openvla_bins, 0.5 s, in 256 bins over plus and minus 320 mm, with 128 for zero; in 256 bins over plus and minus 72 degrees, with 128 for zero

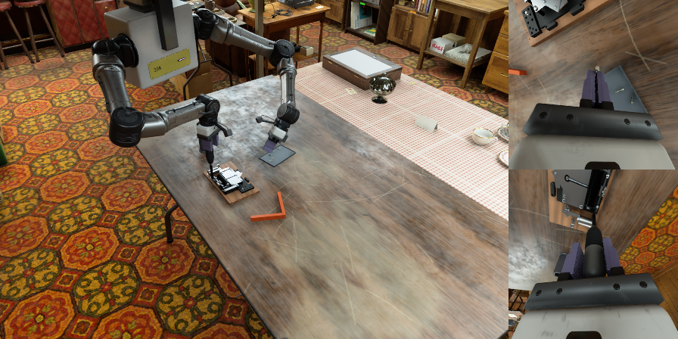R -172 -98 1588, 1 79 62, -48 55 -69, 32. L 59 -91 1748, -49 84 23, -6 -29 95, 2. Base. Camera 1083, -2 -79 -62

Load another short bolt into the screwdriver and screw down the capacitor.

128 128 128 128 128 128 0 120 130 122 130 96 159 1 128 128 128
